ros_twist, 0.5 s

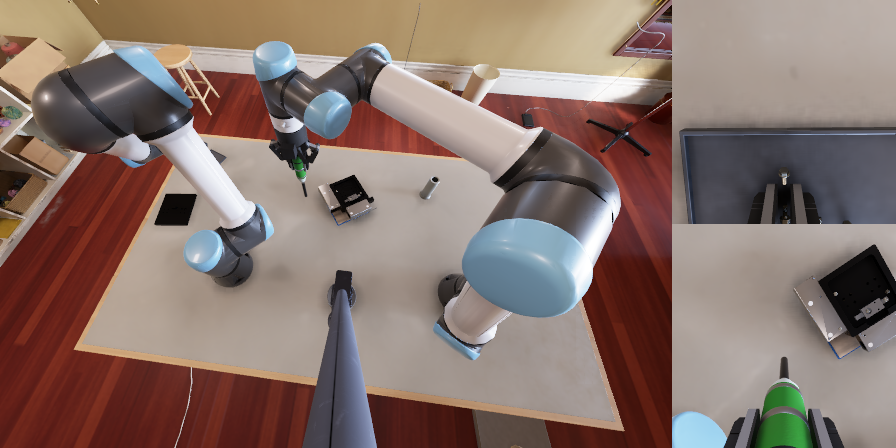R 320 168 323, 2 0 -100, 0 -100 0, 31. L 514 698 28, 0 0 -100, 91 -40 0, 8. Camera -100 7 842, 42 5 -91, 12 -99 0

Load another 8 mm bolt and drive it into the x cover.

right_twist: {linear: {x: 0.000, y: 0.000, z: 0.000}, angular: {x: 0.00, y: 0.00, z: 0.00}}
right_gripper: {position: 0.000}
left_twist: {linear: {x: 0.000, y: 0.000, z: 0.000}, angular: {x: 0.00, y: 0.00, z: 0.00}}
left_gripper: {position: 0.000}
